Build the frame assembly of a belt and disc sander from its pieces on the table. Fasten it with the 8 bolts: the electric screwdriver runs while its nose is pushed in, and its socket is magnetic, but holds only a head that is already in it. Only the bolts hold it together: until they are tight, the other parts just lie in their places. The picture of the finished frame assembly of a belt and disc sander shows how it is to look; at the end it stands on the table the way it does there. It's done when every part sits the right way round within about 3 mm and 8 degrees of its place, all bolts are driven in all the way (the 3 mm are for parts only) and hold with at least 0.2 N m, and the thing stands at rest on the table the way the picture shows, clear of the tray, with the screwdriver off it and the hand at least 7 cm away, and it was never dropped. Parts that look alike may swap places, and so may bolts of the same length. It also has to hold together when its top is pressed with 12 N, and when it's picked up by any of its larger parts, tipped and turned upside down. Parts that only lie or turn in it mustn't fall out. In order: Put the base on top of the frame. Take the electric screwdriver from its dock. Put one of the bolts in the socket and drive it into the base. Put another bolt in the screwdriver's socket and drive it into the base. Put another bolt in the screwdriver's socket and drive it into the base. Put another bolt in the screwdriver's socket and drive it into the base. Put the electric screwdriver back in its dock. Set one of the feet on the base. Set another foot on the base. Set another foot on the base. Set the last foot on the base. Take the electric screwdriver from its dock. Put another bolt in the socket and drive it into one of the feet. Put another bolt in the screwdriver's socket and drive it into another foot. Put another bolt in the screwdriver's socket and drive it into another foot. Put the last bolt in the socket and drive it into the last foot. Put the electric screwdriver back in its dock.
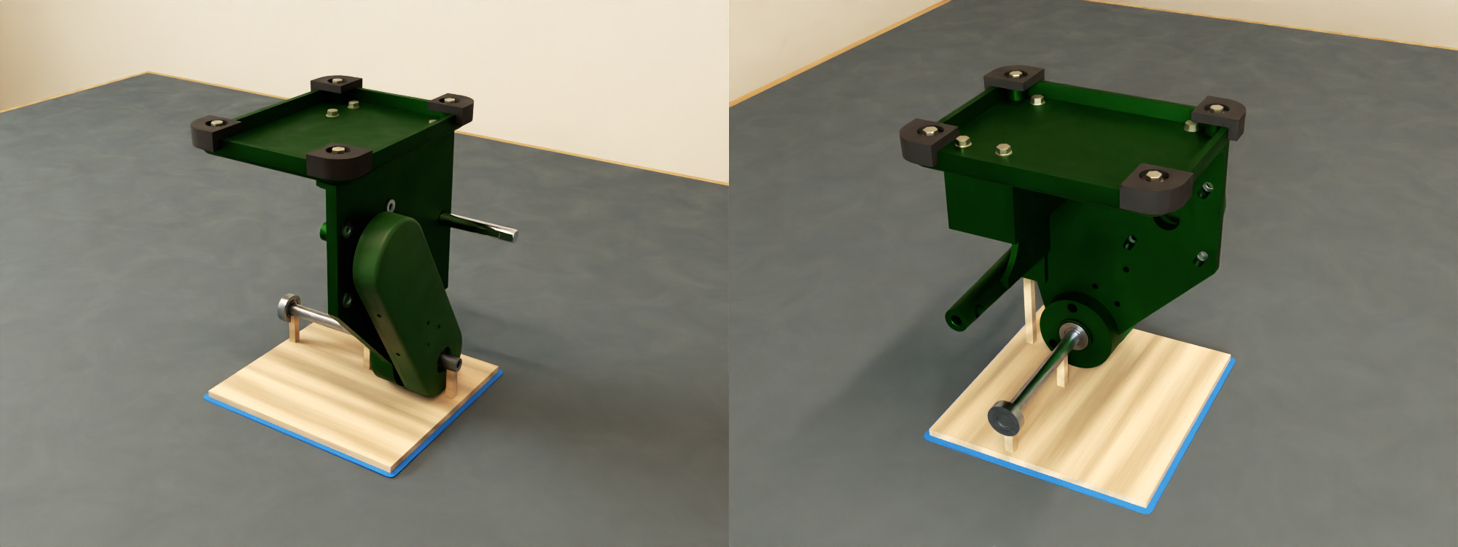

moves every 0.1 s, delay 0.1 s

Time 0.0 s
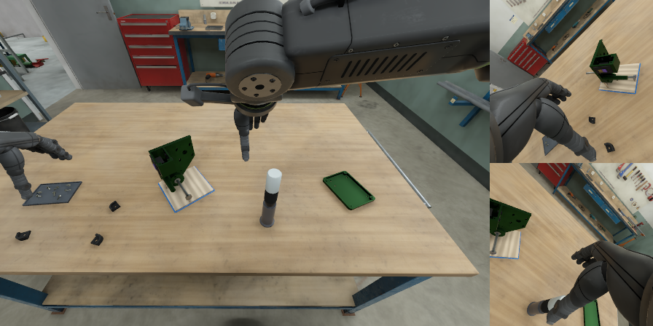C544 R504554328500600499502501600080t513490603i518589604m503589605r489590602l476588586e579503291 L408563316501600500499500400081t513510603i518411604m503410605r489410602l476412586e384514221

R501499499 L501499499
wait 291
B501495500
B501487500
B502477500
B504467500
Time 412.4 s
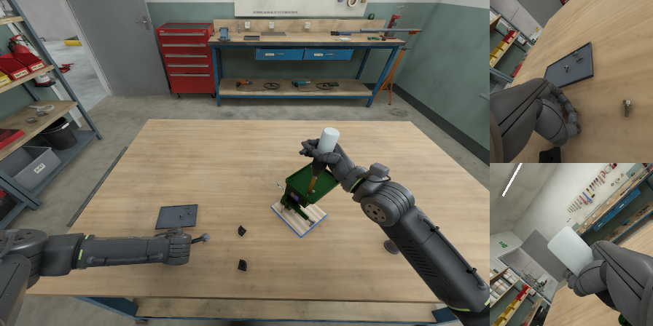C544 R533576344406500534533492594000t515544598i518547605m504535600r488544604l476555592e603608248 L441668324500600501557501418000t515467589i516455590m506462554r491464548l481465544e392589281

Rr501498500
Ri498470481r500503501
Rr499504501
Rr499502500
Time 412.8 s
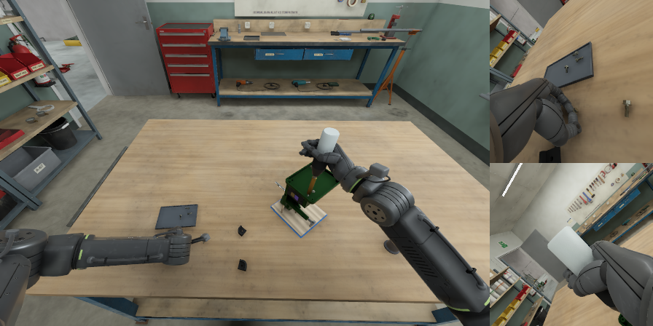C544 R533576344406500534533492594000t515545598i518547605m504535600r489545605l476555592e603608248 L441668324500600501557501418000t515467589i516455590m506462554r491464548l481465544e392589281

R499499499r500497499
R498500499r501495498
R497500499r501497499
R496501499r500501501
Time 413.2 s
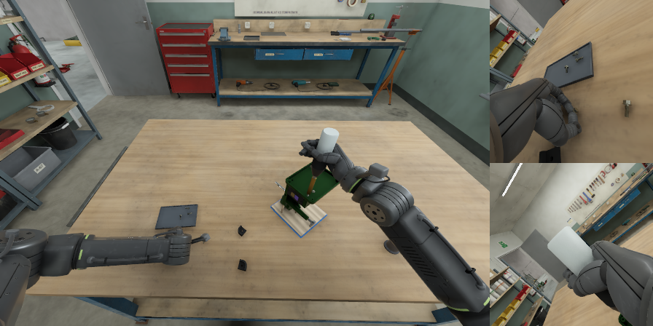C544 R533577344406500534533492594000t515545598i518547605m504535600r489542603l476555592e603608248 L441668324500600501557501418000t515467589i516455590m506462554r491464548l481465544e392589281

Rr499503501
R498501499
R498501499r500501500
R498502499r501499500
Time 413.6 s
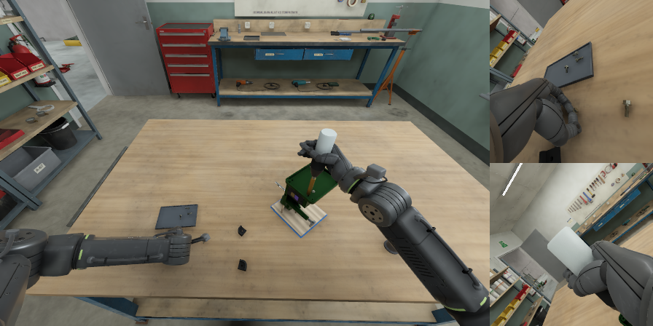C544 R532577344406501534533492594000t515545598i518547605m504535600r488544604l476555592e602608249 L441668324500600501557501418000t515467589i516455590m506462554r491464548l481465544e392589281

Rr501498499
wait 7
Rr500500501
R499500499
R499501499
R500503499r499502500
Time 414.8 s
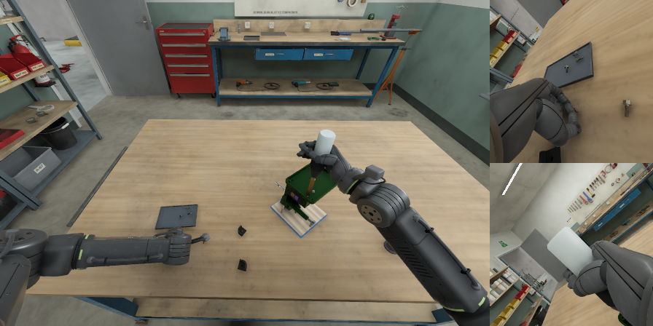C544 R532578344406501533533492594000t515545598i518547605m504535600r489543605l476555592e602609248 L441668324500600501557501418000t515467589i516455590m506462554r491464548l481465544e392589281

R501504498r499503501
R502503498r499502500
R503502499r500498499
Rr501496499
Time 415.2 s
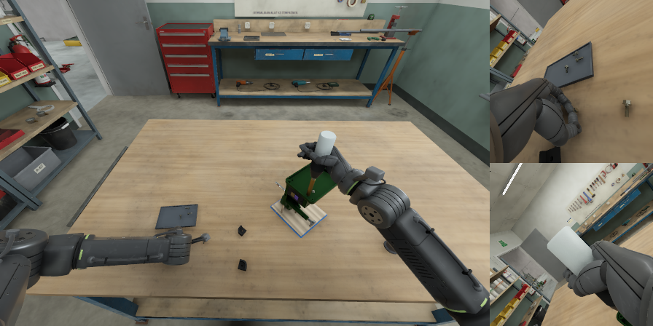C544 R533579344406501533533492594000t515545598i518547605m504535600r488545605l477555592e603608248 L441668324500600501557501418000t515467589i516455590m506462554r491464548l481465544e393589281

hold
R501502499t508528476r500499500
Rr499503501 Lt500498500
hold
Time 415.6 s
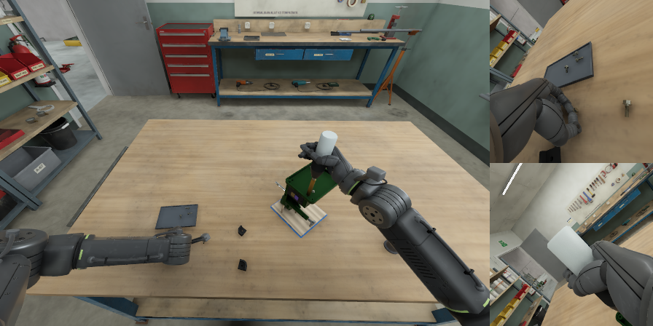C544 R533579344406501533533492594000t515545598i518547605m504535600r489543604l477555592e603608248 L441668324500600501557501418000t515467589i516455590m506462554r491464548l481465544e393589281

R500502499
R500503499r500499499 Lt501498500
Rr501498499
Rr501498499
